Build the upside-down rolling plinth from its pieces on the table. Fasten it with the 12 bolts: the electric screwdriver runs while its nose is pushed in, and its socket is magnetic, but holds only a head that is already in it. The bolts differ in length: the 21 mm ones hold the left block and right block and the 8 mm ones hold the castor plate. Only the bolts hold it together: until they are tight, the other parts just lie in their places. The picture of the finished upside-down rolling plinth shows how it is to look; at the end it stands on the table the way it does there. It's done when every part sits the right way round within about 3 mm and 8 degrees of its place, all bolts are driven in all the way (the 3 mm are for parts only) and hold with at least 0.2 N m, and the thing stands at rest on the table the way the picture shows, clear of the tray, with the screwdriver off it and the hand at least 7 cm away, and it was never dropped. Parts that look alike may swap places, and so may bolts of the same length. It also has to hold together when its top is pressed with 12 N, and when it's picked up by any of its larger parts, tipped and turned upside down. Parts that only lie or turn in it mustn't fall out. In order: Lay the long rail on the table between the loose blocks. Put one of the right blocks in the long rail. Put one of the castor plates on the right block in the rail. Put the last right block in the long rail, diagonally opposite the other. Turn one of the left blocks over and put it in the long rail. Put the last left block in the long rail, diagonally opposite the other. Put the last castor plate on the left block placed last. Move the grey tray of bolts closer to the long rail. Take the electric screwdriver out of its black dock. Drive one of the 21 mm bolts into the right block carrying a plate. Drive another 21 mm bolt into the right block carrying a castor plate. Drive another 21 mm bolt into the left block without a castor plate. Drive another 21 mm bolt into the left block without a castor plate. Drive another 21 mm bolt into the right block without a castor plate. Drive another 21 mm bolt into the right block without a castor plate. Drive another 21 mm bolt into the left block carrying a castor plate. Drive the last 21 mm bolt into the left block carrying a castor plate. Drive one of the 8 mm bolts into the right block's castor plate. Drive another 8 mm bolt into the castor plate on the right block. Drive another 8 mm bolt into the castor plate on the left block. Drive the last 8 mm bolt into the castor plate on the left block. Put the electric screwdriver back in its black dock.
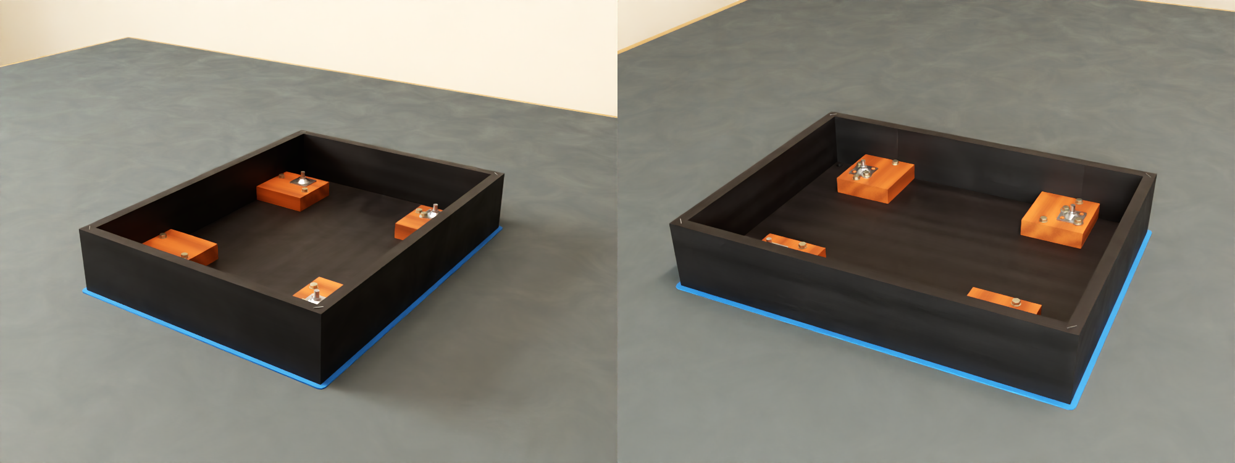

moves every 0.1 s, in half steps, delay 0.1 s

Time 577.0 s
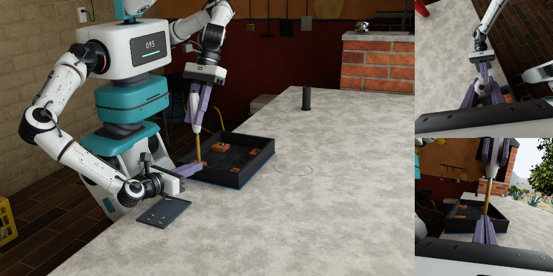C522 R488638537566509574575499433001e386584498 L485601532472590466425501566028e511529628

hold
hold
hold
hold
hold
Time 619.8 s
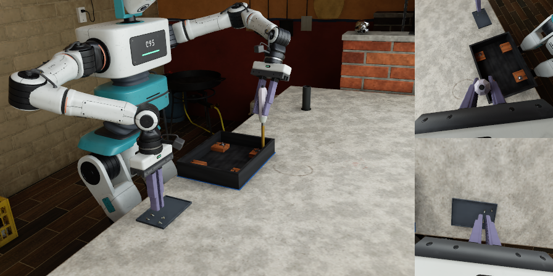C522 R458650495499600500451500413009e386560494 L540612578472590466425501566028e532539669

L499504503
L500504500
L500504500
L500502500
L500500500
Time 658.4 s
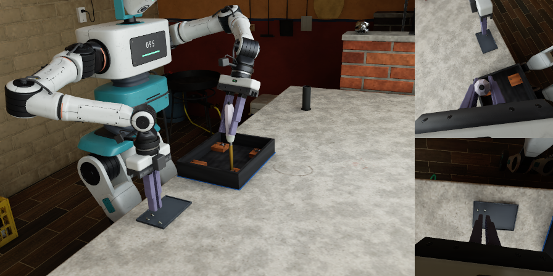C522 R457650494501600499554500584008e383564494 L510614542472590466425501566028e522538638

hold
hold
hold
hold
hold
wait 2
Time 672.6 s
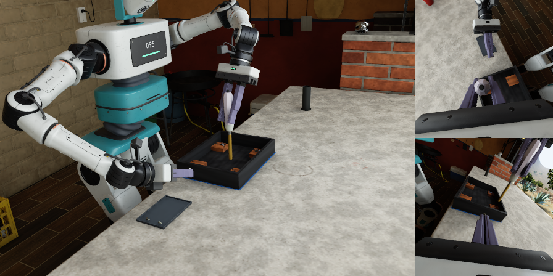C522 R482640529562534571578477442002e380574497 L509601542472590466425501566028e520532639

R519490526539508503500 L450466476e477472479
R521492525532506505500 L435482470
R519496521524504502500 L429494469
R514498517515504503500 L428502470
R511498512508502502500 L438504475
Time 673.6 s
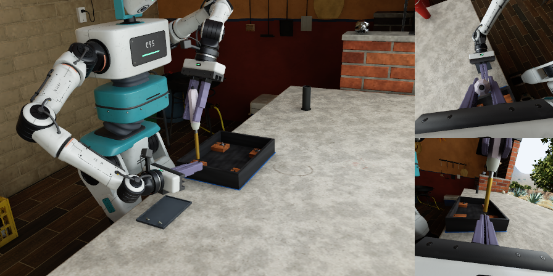C522 R488638537566515574575498434002e385582498 L484598531472590466425501566028e510527628

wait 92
L500500500
L501502502
L502504503
L503504505
L503504505
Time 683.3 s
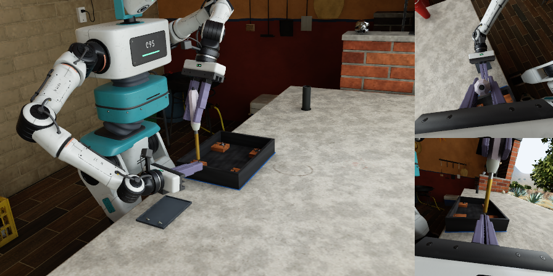C522 R488638537566515574575498434002e385582498 L484599532472590466425501566028e511527628

hold
L502500499
L502500499
hold
hold
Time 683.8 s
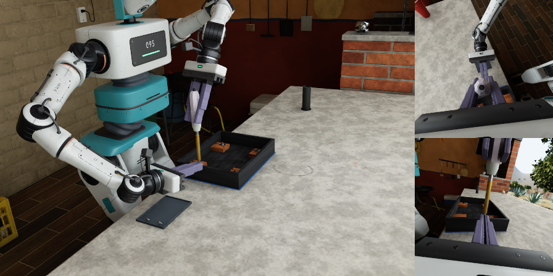C522 R488638537566515574575498434002e385582498 L485600532472590466425501566028e511527628

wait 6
L500500500
L500502500
L498504501
L498504501
L501504502
L500504500
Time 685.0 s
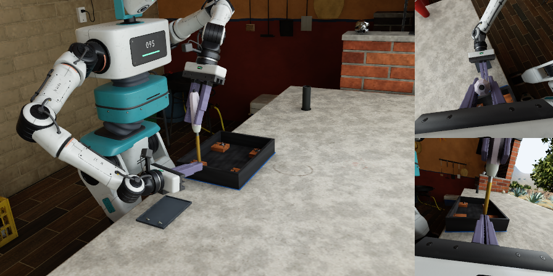C522 R488639537566515574575498434002e385582498 L485601532472590466425501566028e511528628

L500506500
L500508500
L498510501
L498512501
L500512500
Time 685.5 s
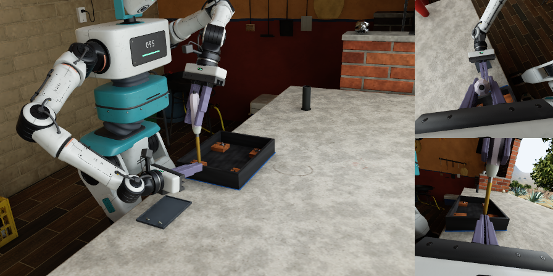C522 R488639537566516574575499434002e385582498 L485602532472590466425501566028e511528628

hold
hold
hold
L498502501
L498498501
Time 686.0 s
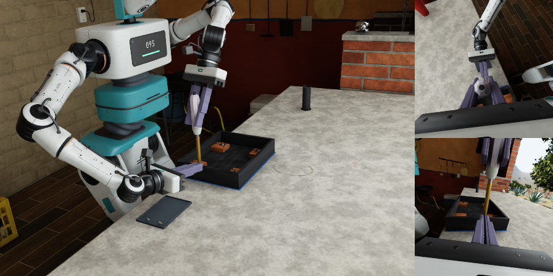C522 R488639537566516574575498434002e385582498 L485602532472590466425501566028e511528628

L500496500
L500496500
R500498500502500499500
hold
hold
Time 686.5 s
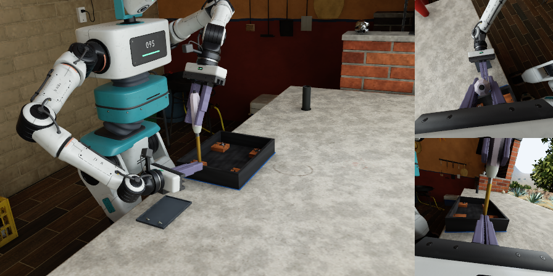C522 R488638537566515574575499434001e385582498 L485601532472590467425501566028e511528628

hold
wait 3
R500500500500500500514
R500500500500500500511
hold
hold
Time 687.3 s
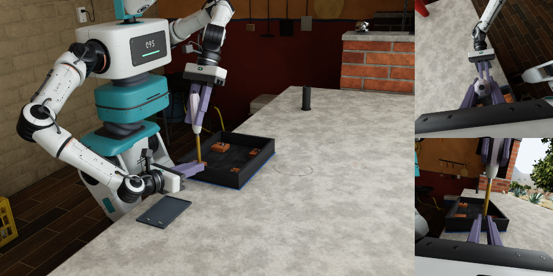C522 R488638537566515574575499434015e385582498 L485601532472590466425501566028e511528628

hold
R497500499 L501496502
R495498496 L504496503
R492500491495500498500 L511496508
R487502485487498498500 L521496513
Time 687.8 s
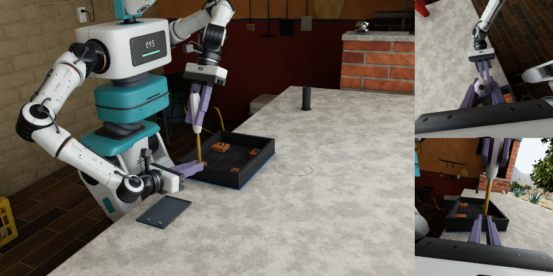C522 R487638535566516574575497434012e384581498 L486601533472590466425501566028e512528629

R483502478476496498500 L539498520
R481504470463494496500 L558504525
R480510465453490494500 L572510526
R484512463446486494500 L581514526
R485512460444482495500 L578518525
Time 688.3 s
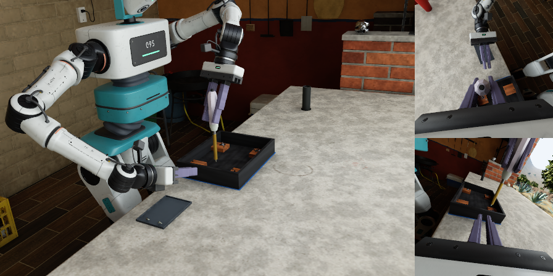C522 R482640527561540568579471446012e379573497 L502603539472590466425501566028e518532636

R482510460442478496500 L568522523
R479510459443476497500 L552526519
R478508457444474499500 L533532514
R477508455445470501500 L516532507
R480510456446466503500 L506530503
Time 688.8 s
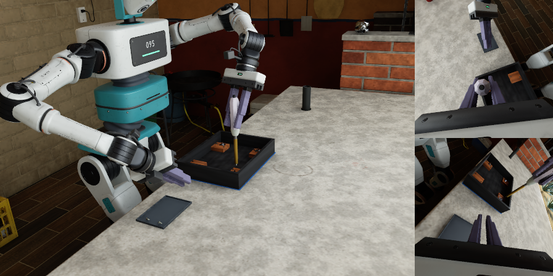C522 R477643515548571551586450489012e376566496 L515611544472590466425501566028e522538639

R480510456449464503500 L503520501
R481510458451462507500e515486494 L500510500
R479510454453460510500
R478506453454458512500
R476506454458458515500
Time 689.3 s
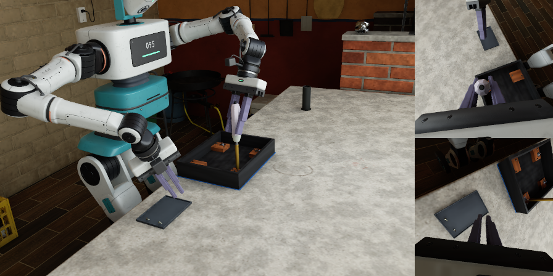C522 R471645502527592527582463543012e381564495 L515614544472590466425501566028e523540639

R478506453459456516500
R478508453461456520500
R480506456464456522500
R480506461469458522500
R482508464475464521500
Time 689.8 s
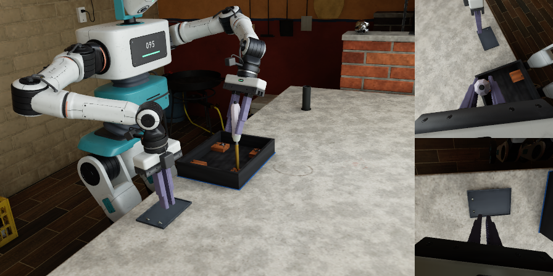C522 R466647489504600499559499581012e389563493 L515614544472590466425501566028e523540639

R487510473480472518500
R492510482486480512500
R494508490492488507500
R496508497
R498506501
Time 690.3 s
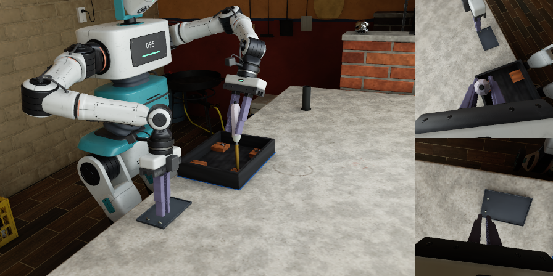C522 R463649485495599488544513589012e394564493 L515614544472590466425501566028e523540639

hold
hold
hold
hold
hold
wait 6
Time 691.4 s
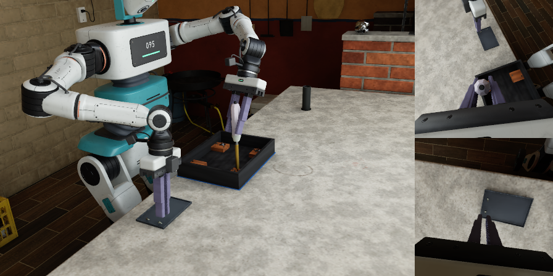C522 R463649485495599488544513589012e394564493 L515614544472590466425501566028e523540639

hold
hold
hold
hold
hold
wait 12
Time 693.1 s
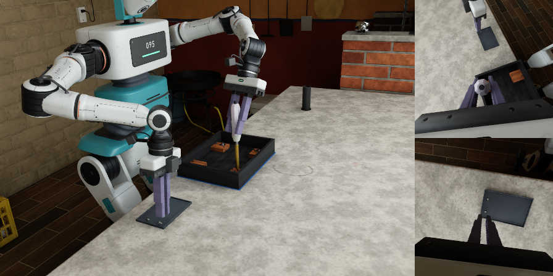C522 R463649485495599488544513589012e394564493 L515614544472590466425501566028e523540639

hold
hold
hold
hold
hold
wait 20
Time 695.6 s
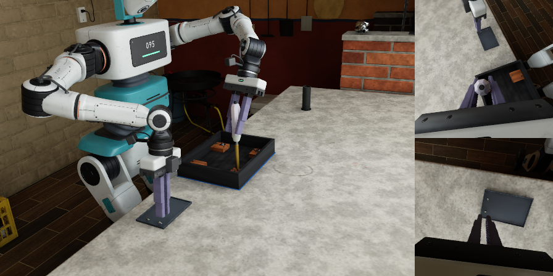C522 R463649485495599488544513589012e394564493 L515614544472590466425501566028e523540639

hold
hold
hold
hold
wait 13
L500500500
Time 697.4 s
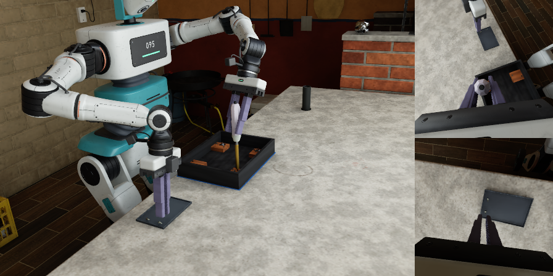C522 R463649485495599488544513589012e394564493 L515614544472590466425501566028e523540639

L501502502
L502504503
hold
L501500502
hold
hold
